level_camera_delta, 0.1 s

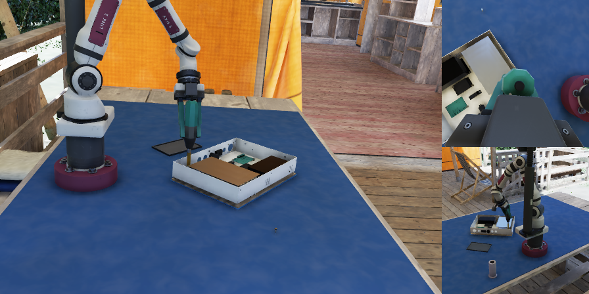R -54 409 1179, 11 88 -46, -97 0 -23, 34. Camera 557, 3 35 94, 100 -8 0

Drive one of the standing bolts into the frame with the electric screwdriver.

R500500500500500500466
